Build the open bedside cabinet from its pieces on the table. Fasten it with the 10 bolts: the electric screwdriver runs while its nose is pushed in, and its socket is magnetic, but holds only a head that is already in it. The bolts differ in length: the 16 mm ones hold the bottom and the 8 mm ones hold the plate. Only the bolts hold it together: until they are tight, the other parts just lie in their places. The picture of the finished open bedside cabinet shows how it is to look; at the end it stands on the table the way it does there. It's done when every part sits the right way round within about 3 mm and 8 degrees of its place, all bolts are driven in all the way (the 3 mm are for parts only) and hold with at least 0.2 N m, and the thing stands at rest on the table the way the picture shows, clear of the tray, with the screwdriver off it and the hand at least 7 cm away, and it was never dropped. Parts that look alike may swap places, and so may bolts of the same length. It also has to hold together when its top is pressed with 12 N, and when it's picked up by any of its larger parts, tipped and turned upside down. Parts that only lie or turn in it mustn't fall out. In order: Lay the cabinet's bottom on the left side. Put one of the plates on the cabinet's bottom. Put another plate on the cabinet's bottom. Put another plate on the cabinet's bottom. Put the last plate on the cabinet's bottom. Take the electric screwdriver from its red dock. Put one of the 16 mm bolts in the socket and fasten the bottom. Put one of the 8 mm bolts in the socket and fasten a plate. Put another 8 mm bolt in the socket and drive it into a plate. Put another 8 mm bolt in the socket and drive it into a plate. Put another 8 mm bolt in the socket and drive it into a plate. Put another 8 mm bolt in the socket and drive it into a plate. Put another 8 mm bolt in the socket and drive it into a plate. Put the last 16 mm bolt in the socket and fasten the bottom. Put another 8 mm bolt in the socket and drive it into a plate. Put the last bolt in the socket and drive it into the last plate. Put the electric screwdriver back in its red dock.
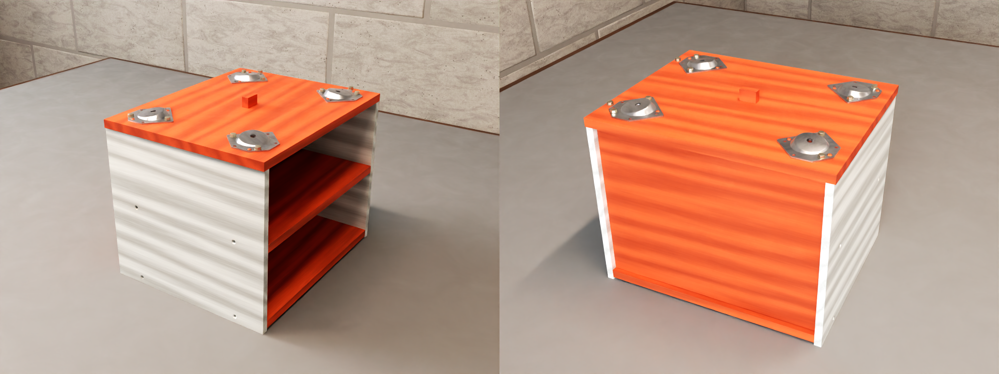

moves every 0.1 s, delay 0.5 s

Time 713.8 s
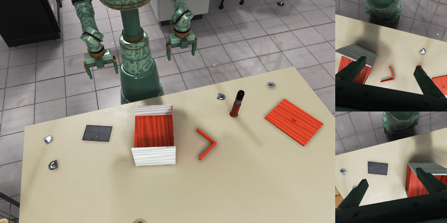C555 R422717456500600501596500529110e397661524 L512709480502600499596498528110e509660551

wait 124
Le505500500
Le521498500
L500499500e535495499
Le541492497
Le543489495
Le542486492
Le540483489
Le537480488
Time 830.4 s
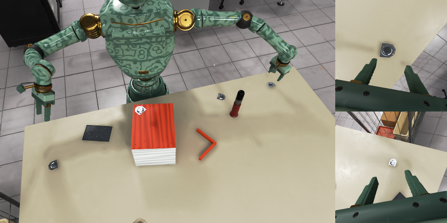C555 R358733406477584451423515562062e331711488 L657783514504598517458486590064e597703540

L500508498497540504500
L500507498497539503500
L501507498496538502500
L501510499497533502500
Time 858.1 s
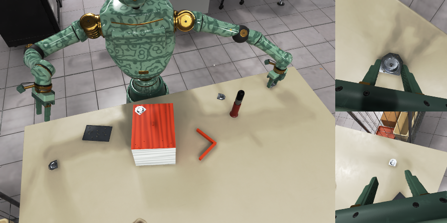C555 R358733406477584451423515562062e331711488 L657801514502600500584499554046e595718532

L457479484
L452483483
L451485483
L451485484
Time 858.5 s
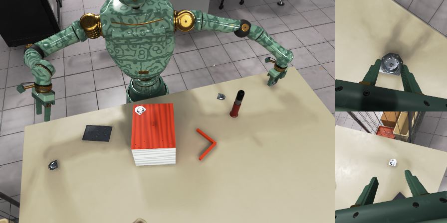C555 R358733406477584451423515562062e331711488 L655793513502600500584498554046e597705540

L453486484
L451486483
L449486482
L449486483e497490502
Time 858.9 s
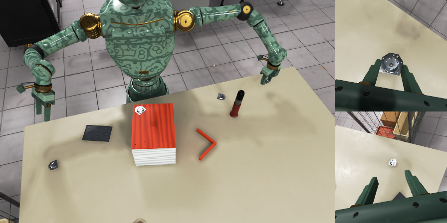C555 R358733406477584451423515562062e331711488 L637785506503600500584498554046e595689548

L451487485
L453486486
L455487486
L453487484500501501500
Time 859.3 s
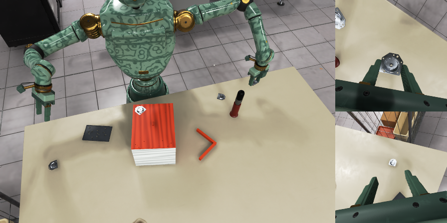C555 R358733406477584451423515562062e331711488 L616779498503600500584498554046e593680550

L453488481500502501500
R505501498498502497500 L452487480500508503500
R513502495495504492500 L450486481500517506500e508525488
R521505491492506485500 L450486482500524508500
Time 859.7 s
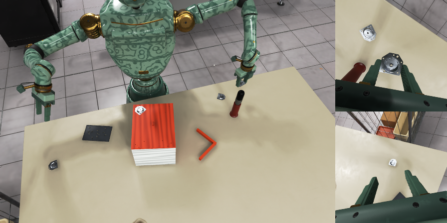C555 R358733406477584451423515562062e331711488 L596773492502600500584498554046e592677549

R528506488489508478500 L451486482499528509500
R531508487488510473500 L450487483499532511500
R531507487489510471500 L449487483498533512500
R531505488490510470500 L449485483496534512500
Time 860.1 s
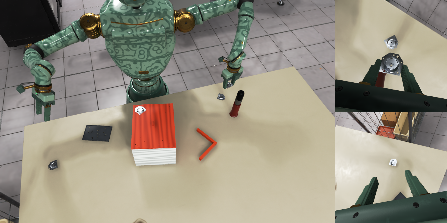C555 R360733405479584450425519564062e331712488 L576767484500600500589500546046e595682545

R530504489492509470500 L451484483494535512500
R530504492493508468500 L451484483492536513500
R529503495495507467500 L452485483491535514500
R527501501497506468500 L453485484489534514500e480533461
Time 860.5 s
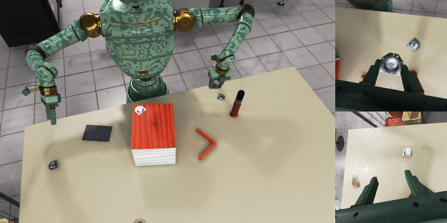C555 R372736400499579439446551567062e331716490 L555761476486599501599514504046e597704536

R524501507498505468500 L454485485488534514500
R521501512499504467500 L454485485487533514500
R518499516501503466500 L454485485485532515500
R517500520503501466500 L454486485483531515500e464528469
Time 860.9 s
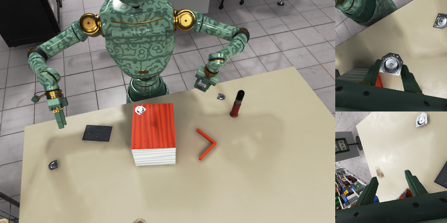C555 R384737396524567430484574565062e331720493 L535754469469595503583529453046e591724520

R517499521504499467500 L455488484482530515500
R515498521505497468500e495502519 L456489484481529515500
R514499522506496468500 L455487484480529516500
R513499522507495469500 L455485486479527515500e450521477
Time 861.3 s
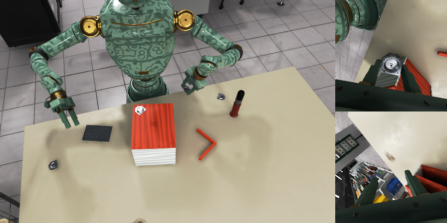C555 R394738399547549427525572564062e328723501 L516748461453588506543529414046e580735503

R513499524508494469500 L452484487477526516500
R512499525509492469500 L451484487477525516500
R513499525510490470500 L452485485476524516500
R514498525510488471500e534547516 L452484484475522516500
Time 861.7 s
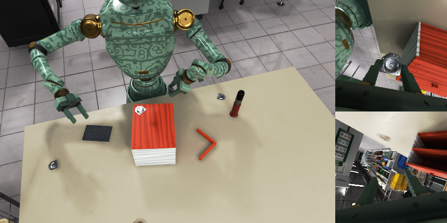C555 R400737408567527431554547570062e326725510 L497744454438578509494507400046e563746491

R514499526510486471500e539546514 L452483484476519515500e443503490
R515500527511484472500e542543512 L452482484477517514500
R517499527511483474500e543537509 L453484483478515514500e446495495
R522497526510482476500e542531505 L454488485481512512500e457492497
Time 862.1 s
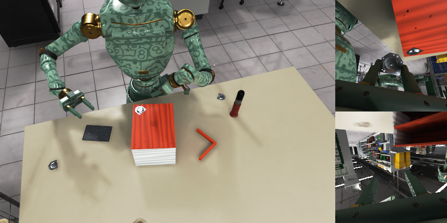C555 R405737418579502439560510579062e335746520 L477737447426565513458470414046e539752482

R526495522509482479500e538524500 L459492490487507508500e472492497
R527493516507486486500e533519497 L467497494492503505500e483494499
R525491507503493494500 L477502498e492498500
R522490500 L487503500
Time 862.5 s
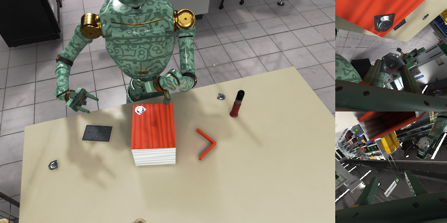C555 R410737429586476454540473588062e352764526 L456730439417553516448434446046e515751478

R519490496 L496502500500499500500
R517490496 L500501500
R516491496
R511494497
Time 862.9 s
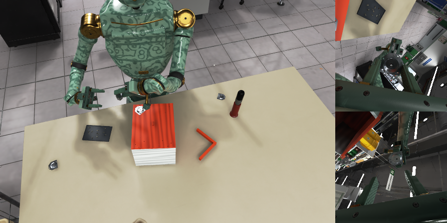C555 R420735437585459468512455589062e365771526 L439728435413547517450421465046e506748477

hold
R501499501
hold
hold
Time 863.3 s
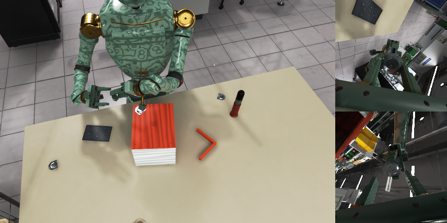C555 R429731435586459469511456589062e368772521 L437729435413547516450421464046e505749477

hold
hold
hold
hold
hold
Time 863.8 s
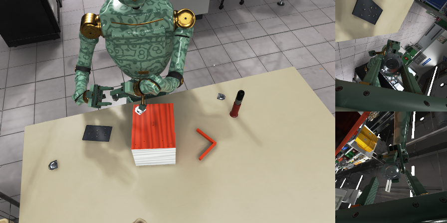C555 R431730435586459469511456589062e368773521 L437729435413547516450421464046e505749477

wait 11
R501499500
R506499498500499501500
R510498497500498503500
R510497497500498502500
R509497498
R508497499
R506497499
hold
hold
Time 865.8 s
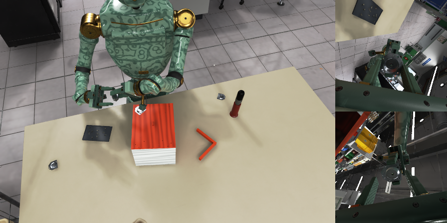C555 R434730434587461471510456589062e368772517 L437729435413547516450421464046e505749477

hold
hold
hold
hold
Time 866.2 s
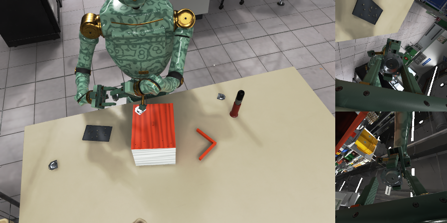C555 R437729433587461471510456589062e369772516 L437729435413547516450421464046e505749477

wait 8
R500500501500500500495
hold
R500499501500500500495
hold
R501500500500500501495
hold
R500499500500500500495
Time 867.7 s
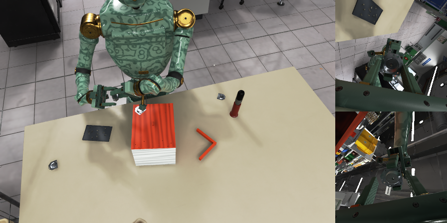C555 R436729433587461471510456589057e369772516 L437729435413547516450421464046e505749477

hold
R500499500500500500495
hold
R500500501
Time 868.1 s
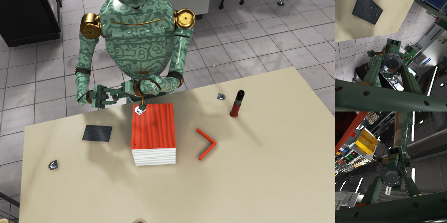C555 R437729433588461471510456589047e368772516 L437729435413547516450421464046e505749477

hold
hold
hold
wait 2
L500499501500500500516
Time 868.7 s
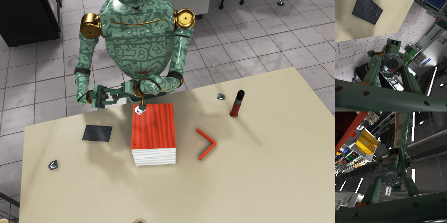C555 R437729433588461471510456589046e368772516 L437729435413547516450421464046e505749477

hold
hold
R500499500
hold
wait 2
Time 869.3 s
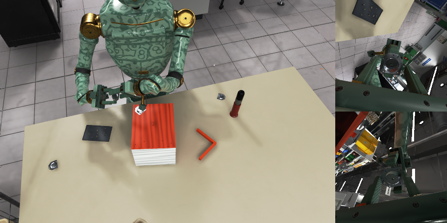C555 R437729433588461471510456589046e368772516 L437729435413547516450421464062e505749477

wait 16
R498500501500500500490 L502499500
R491501504 L510495498
R486498506498501502500 L519490496
R493482505492504510500 L528488496499500499500
R503465502486506518500 L536489496499499498500
R508456500481507523500 L543492495498498495500
R508454500479506526500 L547497495497497491500
R507456500478505527500 L550501495496496488500e543487496
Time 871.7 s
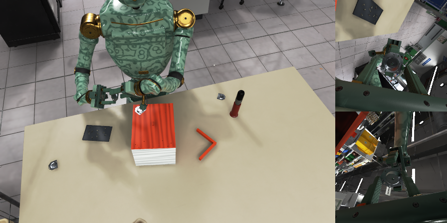C555 R434729434588462471510456589046e366771518 L440727434413547516450421464062e509748476

R508459501478503526500 L553504495495496486500
R511461501478501526500 L554505495494495485500
R517464500477499527500 L556504495494494485500e545484504
R525474500477497527500 L556504496494494484500
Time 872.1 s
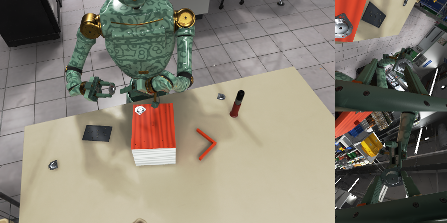C555 R435714434593480470527482595046e352759505 L456723432416552512447423465062e525744473

R531485500478495527500 L555505496494495483500
R536495501478493527500e530467455 L554505496493495482500e542477512
R538502500479491527500 L555504495493494482500
R537505500480488526500 L556503495493493482500e538476517
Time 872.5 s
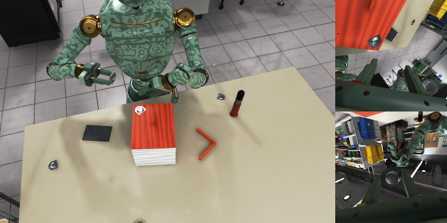C555 R440697435595507469528526592046e344737485 L479725430428569502435432466062e545738474

R535504500481487526500 L555503496493493483500
R535504500481485525500 L554504497493494483500
R535504500482483525500 L555505496494494482500e525486520
R535504501483481525500 L556505496493493482500
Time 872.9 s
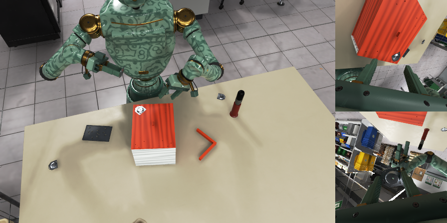C555 R454692435590533470503562578046e355722465 L503726429448585489422447466062e562729479

R535504502484480524500 L556505496493494483500
R534508502486479524500 L556505496494494484500
R532514501487478523500 L557504496494494484500
R526525502489476522500 L555503496494494484500e513501520
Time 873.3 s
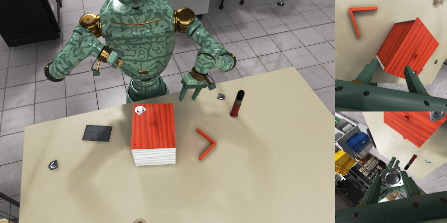C555 R469694435578557475462575554046e372707454 L526728427473593476414465462062e575721487

R519534502491474522500 L554501497494494485500
R511540501492474521500 L552499497494495487500
R506544501493473520500 L549499498495496489500
R504546502496472520500e528516502 L539500498497497491500
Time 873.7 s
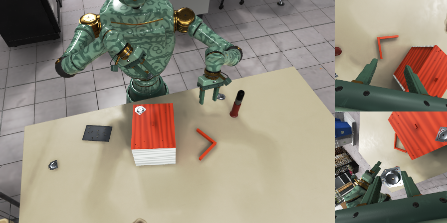C555 R484697436560577481425563520046e393694449 L550730426499594466412483456062e582721496

R503546502498472520500 L527500499498498494500
R503547502499472518500 L512500499498499497500
R502547502500473517500
R501544501501477513500
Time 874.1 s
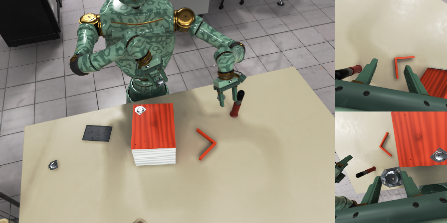C555 R491713436539591488409536479046e407696450 L573730425521589459413497450062e586723504

R500541501502482510500
R501530501501491505500
R501519501 L500499501
R500509501
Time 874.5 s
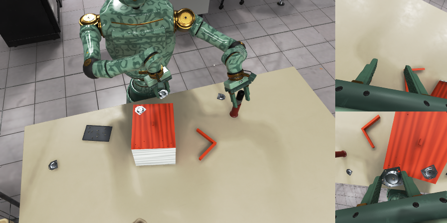C555 R493734437515599497420510441046e419703452 L583730425528586457414502448062e586724506

R500502500500500500500
R500499500
hold
hold
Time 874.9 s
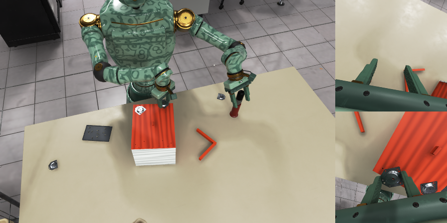C555 R493749437502600501433502425046e424711454 L583730425528586457415502448062e586724506

hold
hold
hold
hold
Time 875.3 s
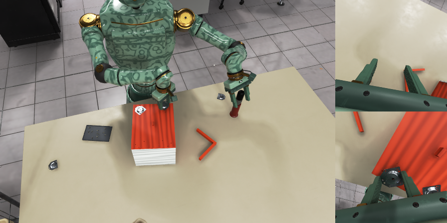C555 R493751437502600501433502425046e424711454 L583730425528586457415502448062e586724506

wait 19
R503503497
R506506493500501501500
R507508494
R505508497
R502506498499500500500
R500504500
hold
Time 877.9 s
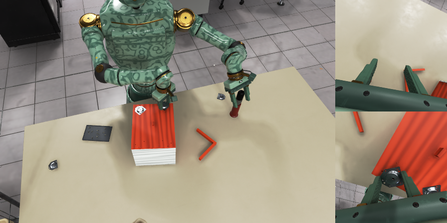C555 R494752436502600501433502426046e426712455 L583730425528586457415502448062e586724506

hold
hold
hold
hold
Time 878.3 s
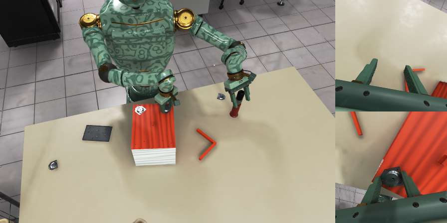C555 R495755434501600501433501426046e428713456 L583730425528586457415502448062e586724506

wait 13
R500500500
hold
hold
hold
hold
hold
hold
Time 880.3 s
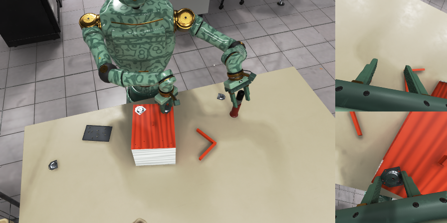C555 R495755434501600500433501426046e428713456 L583730425528586457415502448062e586724506

hold
hold
hold
hold
hold
R500499501
hold
hold
hold
hold
R500499500
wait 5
R499499501500500500514
R499499501500500500504
R500500500500500500507
R500500500
hold
hold
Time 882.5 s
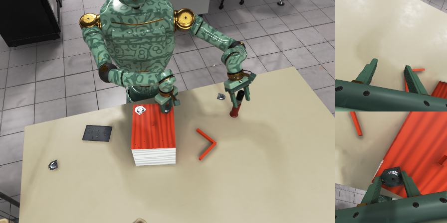C555 R496755434501600501433501426046e428713456 L583730425528586457415502448062e586724506

R500499501500500500504
hold
hold
hold
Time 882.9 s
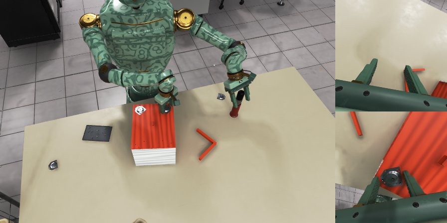C555 R496755434501600501433501426054e428713456 L583730425528586457415502448062e586724506

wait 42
R499497500 L499499503500499501505
R498488499 L496499511502498503500
R494479499500500500504 L493499523503497506500
R482475497499501501500 L490499537506494510497
R469477495498503501500 L488500547509491514500
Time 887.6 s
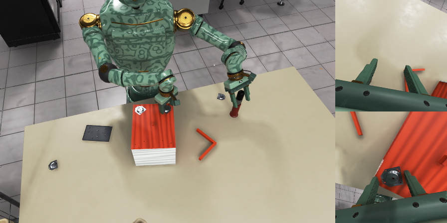C555 R496755435501600501433501426058e428713456 L583730425528586457415502448062e586724506

R457486493497505502500 L486501552511488517500
R449494491496506502500 L486503554513486519500
R446495491495507502500 L486512551514486519500
R446493491495507503500e451496496 L487523545515485518500
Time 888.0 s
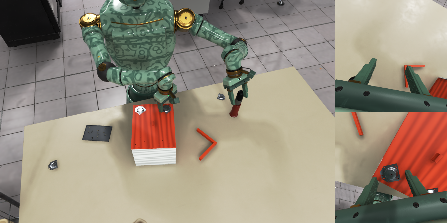C555 R492747434501600500432500426062e425708454 L580730434523590462418497444065e591719512

R446493490495508503500 L491536534517485516500
R446495489494508503500 L494545524517486515500
R446496489494508503500 L495547516515488513500
R446495490494509502500 L496544512513490510500
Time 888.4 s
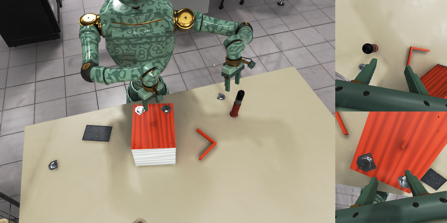C555 R472743430499600493426494433062e405705449 L575733455504598481432488428064e596706528

R447494489494509502500 L497532509509493507500
R448494488493509502500 L497521507505495504500
R448495488492509502500e462503516 L498509504502498501500
R448495489493509501500
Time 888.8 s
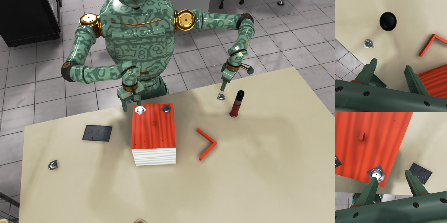C555 R449741425494599484419486442062e385703450 L572751466483599502451494413064e597703534

R446495489493509501500
R445495490492508501500
R446495490492508501500
R446495490493508501500
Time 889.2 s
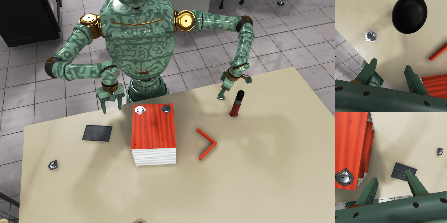C555 R427738419490596475413479455062e367703456 L570761469476597510458499409064e597706534

R445494490493508501500e472510526
R447494491492507500500
R447495491492507500500 L500500501
R448496491493507500500 L500500501
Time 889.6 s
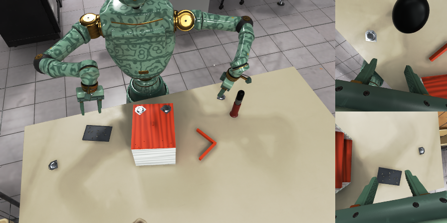C555 R404736414486593466408475469062e351705465 L570761469476597510458499409064e597706534

R448496491494506500500
R450496492495505500500
R460496493496504500500
R473497495497503500500
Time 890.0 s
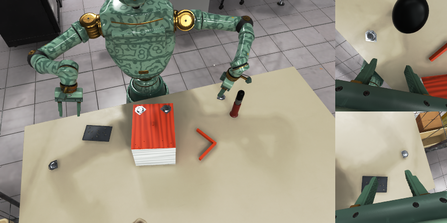C555 R381734410482589457406472482062e339709477 L570761469476597510458499409064e597706534

R488499498498501500500
R496499500
hold
hold
